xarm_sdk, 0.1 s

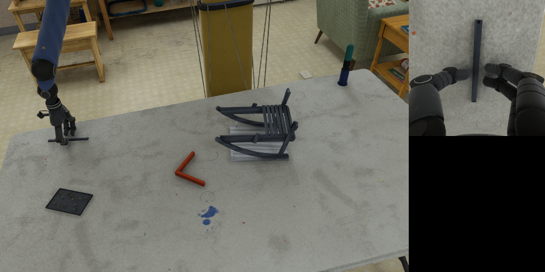R 554 -934 10, 0 -1 -100, -98 20 0, 26, tips 0 -25 159, 15 23 160, -15 23 160. Base. Camera 1864 -512 1038, -74 11 -66, 21 97 -7
arm.set_servo_cartesian([553.7, -934.4, 10.5, -179.8, -0.6, -101.8])
arm.set_gripper_position(144)
arm.move_thumb(0.0, -24.9, 158.5)
arm.move_index(15.2, 23.4, 160.4)
arm.move_middle(-15.2, 23.3, 160.2)
base.move(0.0, 0.0, 0.0)

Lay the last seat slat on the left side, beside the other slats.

arm.set_servo_cartesian([552.3, -933.4, 4.4, -179.7, -0.6, -101.8])
arm.set_gripper_position(143)
arm.move_index(15.2, 24.0, 160.3)
arm.move_middle(-15.2, 23.1, 160.2)
